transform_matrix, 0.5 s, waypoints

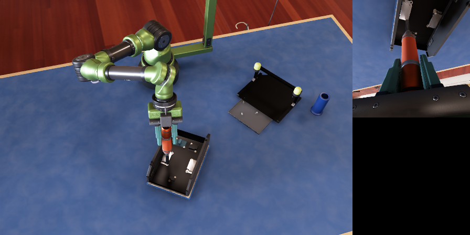R 432 -68 194, 35 -6 -94, 16 99 0, 34. Camera 962 -178 1086, -55 15 -82, 26 97 0
matrix: -0.925 0.156 0.345 0.432 0.145 0.988 -0.059 -0.068 -0.350 -0.004 -0.937 0.194; gripper: 0.034

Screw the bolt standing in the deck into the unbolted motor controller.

matrix: -0.926 0.154 0.345 0.432 0.143 0.988 -0.055 -0.069 -0.350 -0.002 -0.937 0.191; gripper: 0.000
